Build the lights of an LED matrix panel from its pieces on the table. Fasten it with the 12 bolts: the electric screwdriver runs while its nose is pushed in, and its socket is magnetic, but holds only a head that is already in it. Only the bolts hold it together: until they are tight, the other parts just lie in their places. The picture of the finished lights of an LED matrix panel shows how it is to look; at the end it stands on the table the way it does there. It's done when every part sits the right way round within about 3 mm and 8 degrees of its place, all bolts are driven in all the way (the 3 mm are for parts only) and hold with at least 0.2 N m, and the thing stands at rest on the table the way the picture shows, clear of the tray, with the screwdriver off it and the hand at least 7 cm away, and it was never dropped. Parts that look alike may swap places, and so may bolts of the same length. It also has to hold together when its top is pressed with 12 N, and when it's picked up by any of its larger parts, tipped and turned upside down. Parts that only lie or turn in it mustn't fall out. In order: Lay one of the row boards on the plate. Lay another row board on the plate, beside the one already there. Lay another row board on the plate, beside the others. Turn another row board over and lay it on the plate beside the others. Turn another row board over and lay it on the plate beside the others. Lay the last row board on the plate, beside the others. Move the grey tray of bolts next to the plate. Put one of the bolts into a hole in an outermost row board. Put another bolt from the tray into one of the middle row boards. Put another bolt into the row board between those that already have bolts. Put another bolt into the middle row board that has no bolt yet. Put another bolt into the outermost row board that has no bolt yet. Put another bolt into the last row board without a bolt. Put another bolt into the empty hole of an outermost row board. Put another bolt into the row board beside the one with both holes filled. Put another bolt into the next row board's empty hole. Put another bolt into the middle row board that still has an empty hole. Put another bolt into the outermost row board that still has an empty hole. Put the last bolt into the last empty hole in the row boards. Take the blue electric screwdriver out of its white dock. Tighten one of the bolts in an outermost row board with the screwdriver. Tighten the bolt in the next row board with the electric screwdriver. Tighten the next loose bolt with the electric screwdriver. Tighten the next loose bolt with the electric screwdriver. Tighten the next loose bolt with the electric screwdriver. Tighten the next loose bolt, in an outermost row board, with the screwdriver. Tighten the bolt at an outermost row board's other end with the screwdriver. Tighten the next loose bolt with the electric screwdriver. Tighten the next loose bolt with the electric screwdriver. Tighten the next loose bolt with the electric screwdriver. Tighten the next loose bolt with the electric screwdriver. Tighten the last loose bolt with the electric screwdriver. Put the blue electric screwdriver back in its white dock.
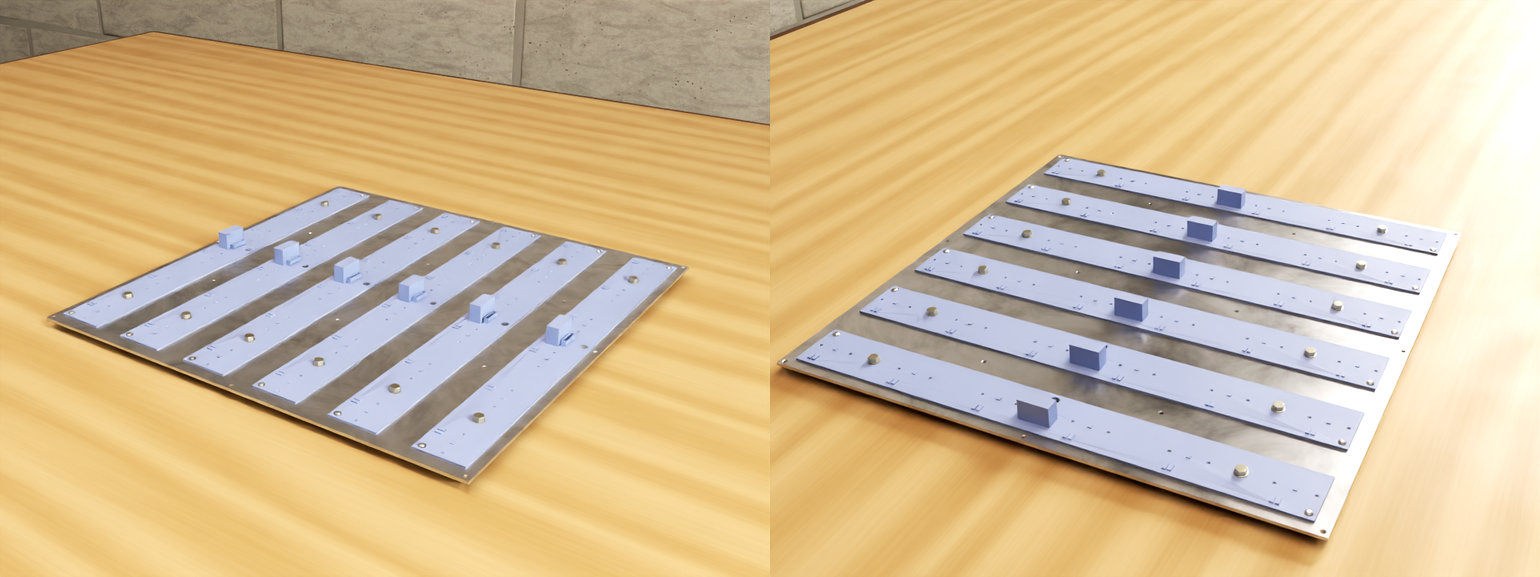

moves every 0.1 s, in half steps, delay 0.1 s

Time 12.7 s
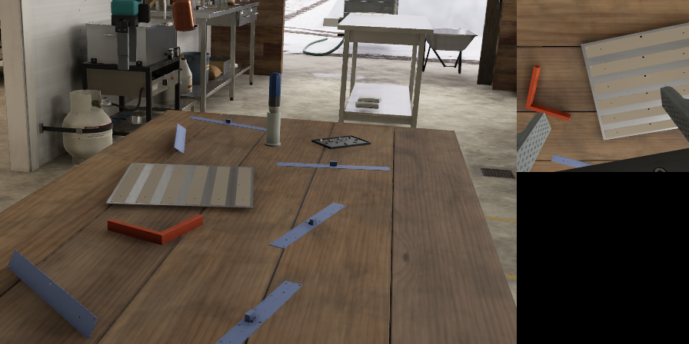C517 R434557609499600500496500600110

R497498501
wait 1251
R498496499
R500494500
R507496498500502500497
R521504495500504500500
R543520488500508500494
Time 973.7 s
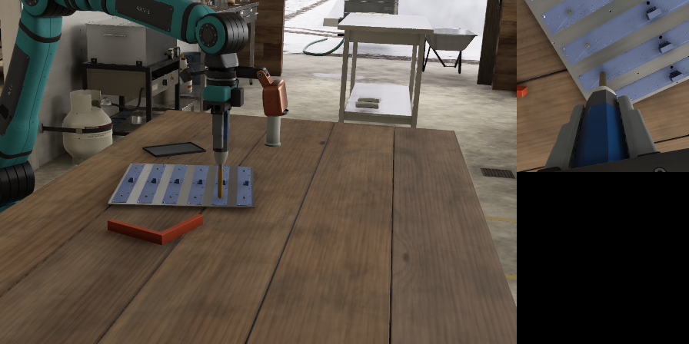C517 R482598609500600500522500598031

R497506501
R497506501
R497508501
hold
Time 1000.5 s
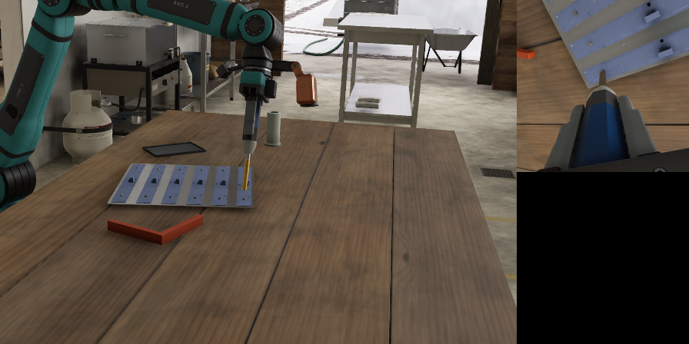C517 R498593620493594468520533592031

R502392541535500492500
R504416576528500493500
R510444606518500496500
R515464627
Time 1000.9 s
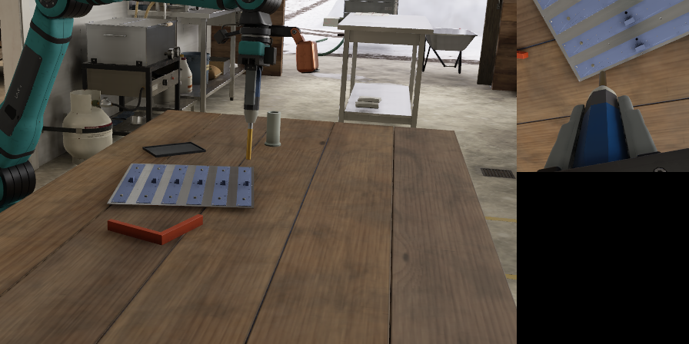C517 R498578622497599485521516596031

R516476636505500498500
R517484639504500500500
R515484638504500500500
R517484639504500500500
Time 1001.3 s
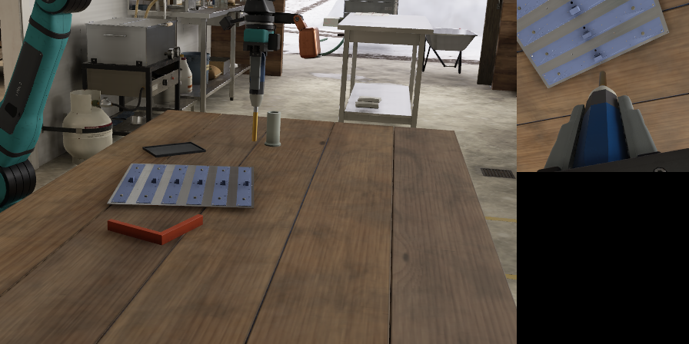C517 R501572644498600491521509597031

R516486636505500498500
R514486633
R515490632505500498500
R517494632
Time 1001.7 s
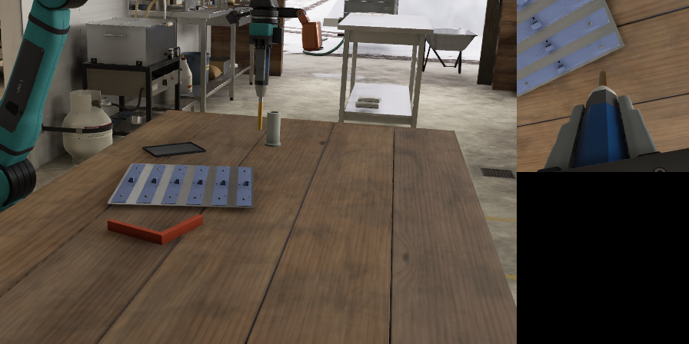C517 R503570666499600493521507597031

R520494635504500500500
R519490639504500500500
R520488642504500500500
R518490641505500498500
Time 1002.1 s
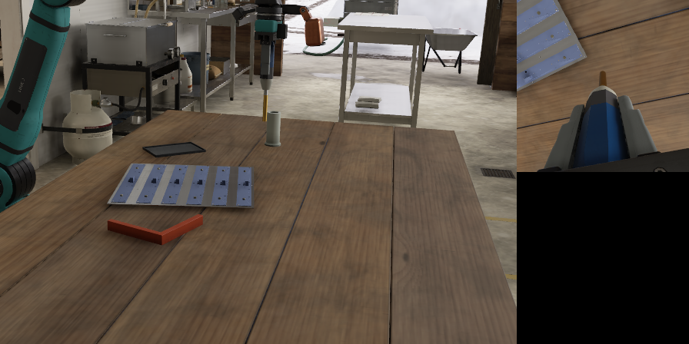C517 R506570685499600495521505598031

R519492639
R517492637505500498500
R517488639
R515484638504500500500
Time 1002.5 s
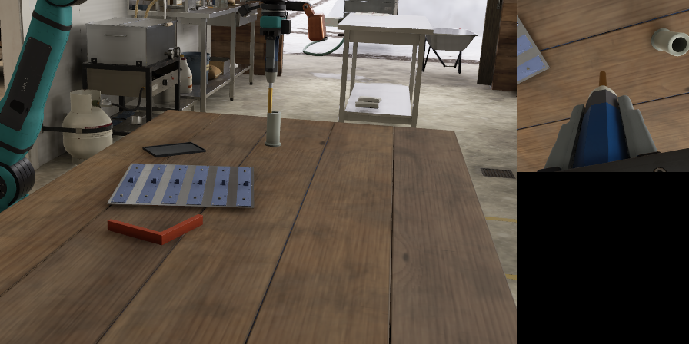C517 R510569710500600497521503598031

R513482633504500500500
R510484621504500500500
R509490595
R506496569
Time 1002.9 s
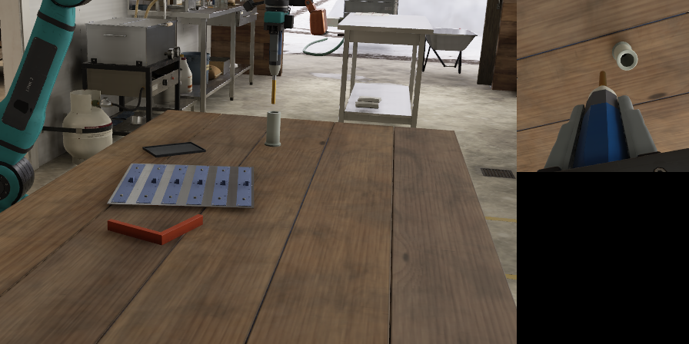C517 R512567729500600499521501598031

R504508542
R499522519
R499544508
R497566503
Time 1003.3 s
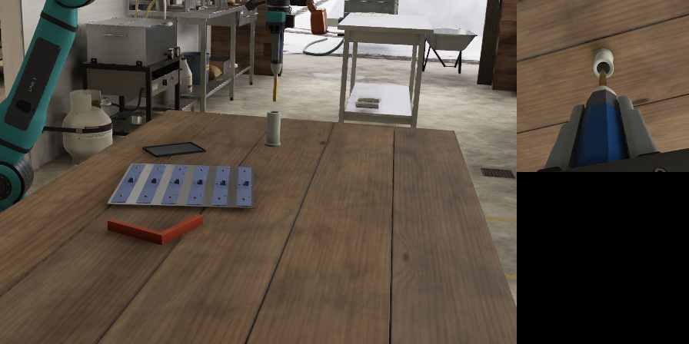C517 R513568740500600500521500598031

R497580501
R498588499
R499586497
R500582496
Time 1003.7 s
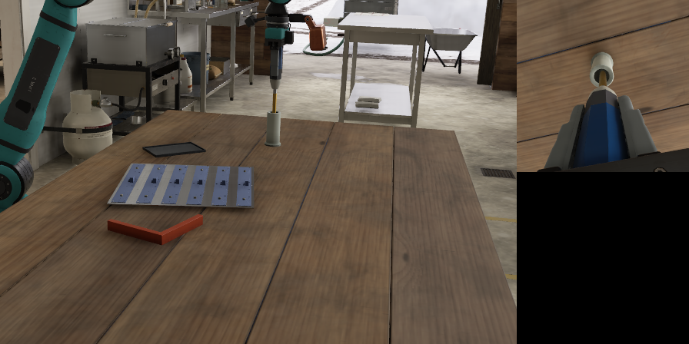C517 R513581741500600500521500598031

R499562497
R499540497
hold
R498504499
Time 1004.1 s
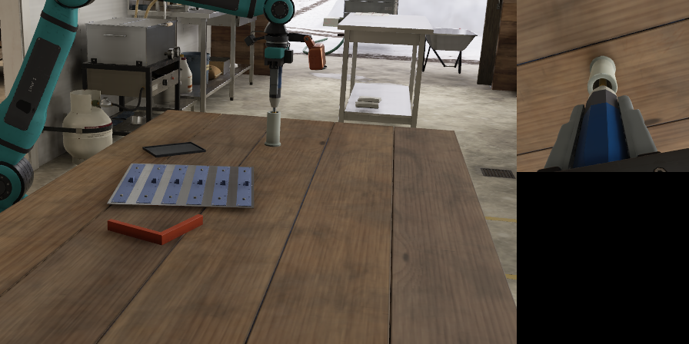C517 R513593740500600500521500598031

hold
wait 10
R497496501
R496502500
R497508501503502499500
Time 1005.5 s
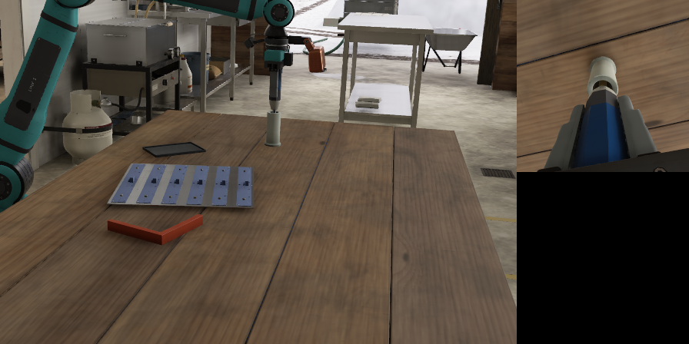C517 R513594740500600500521500598031

R498516499
R498518499
R498516499
R498510499
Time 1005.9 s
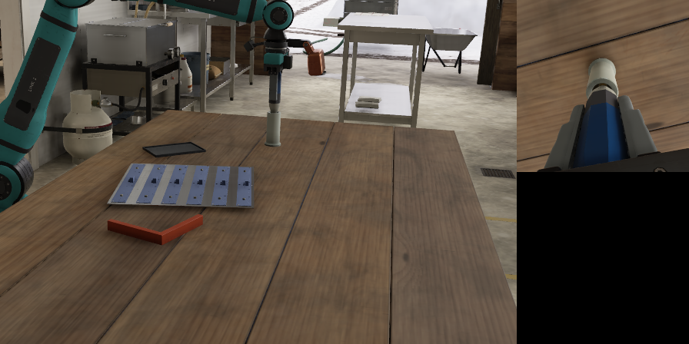C517 R513596740500600501522499598031

hold
hold
hold
hold
hold
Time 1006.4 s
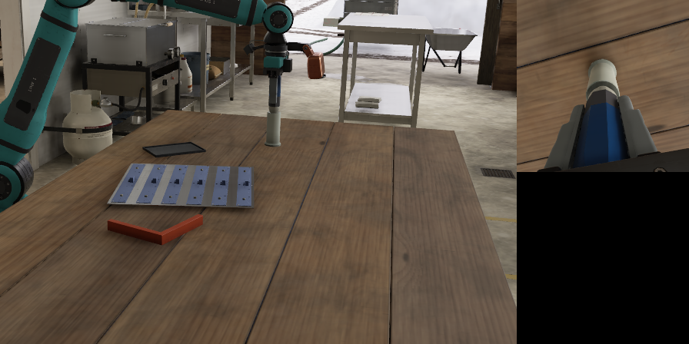C517 R513598740500600501522499598031

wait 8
R500498500500500500514
hold
hold
R497498501
R497498501500500500510
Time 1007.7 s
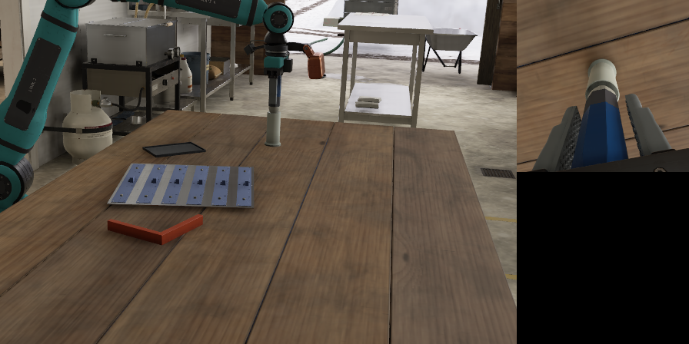C517 R513598740500600501522499598045

hold
R498498499
hold
R498494499
R498490499
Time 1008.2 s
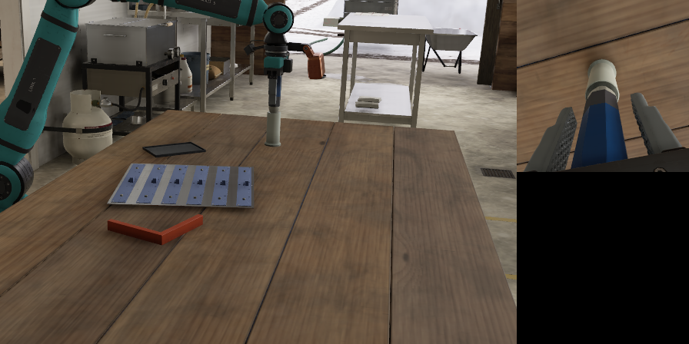C517 R513598740500600501522499598055

R498474499500500500504
R497448501
R497420501
R497396503500500500497
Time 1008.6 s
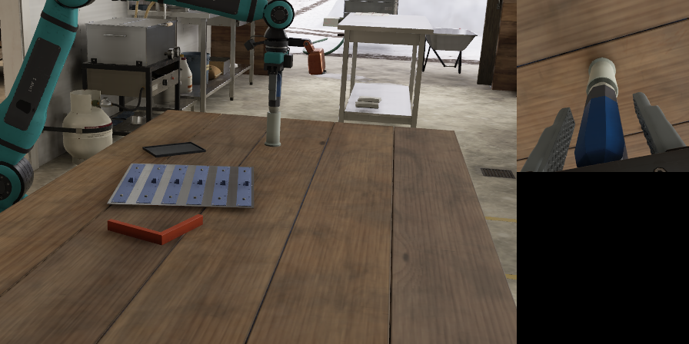C517 R513595740500600501522499598059

R497386501
R499390502
R499408502
R501438503
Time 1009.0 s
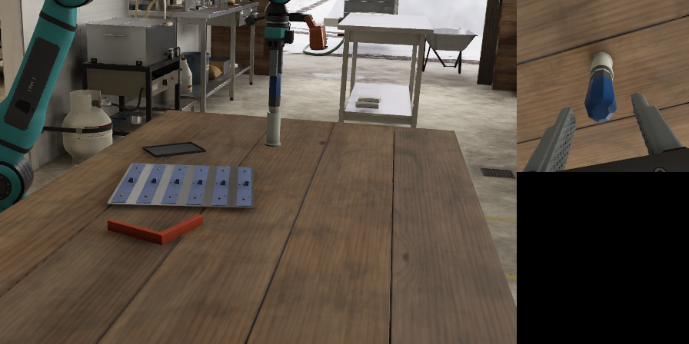C517 R513576741500600501522499598056

R499464502
hold
hold
R498496499
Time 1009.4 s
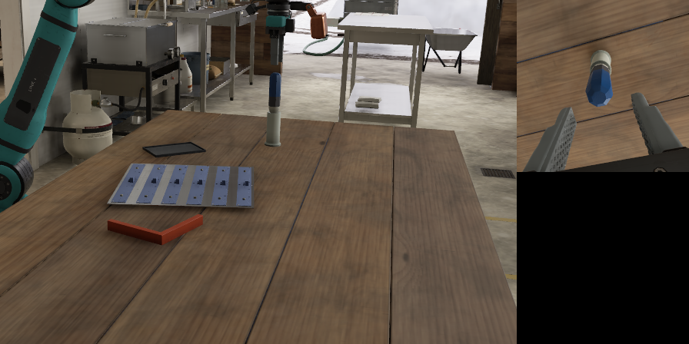C517 R514571741500600501522499598056

hold
hold
hold
hold
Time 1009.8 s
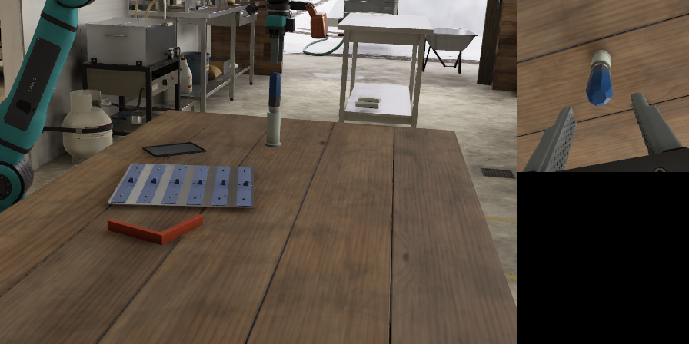C517 R514571741500600501522499598056

hold
hold
hold
hold
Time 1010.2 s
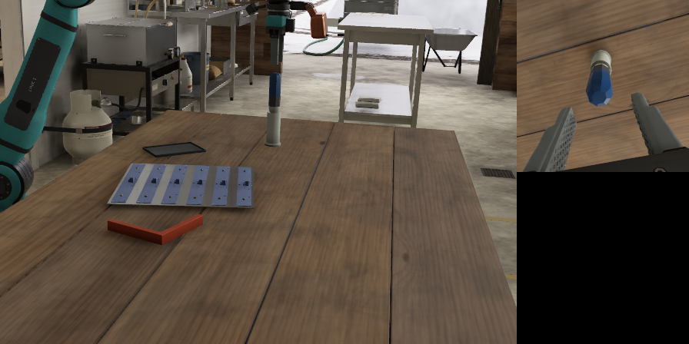C517 R514571741500600501522499598056

done
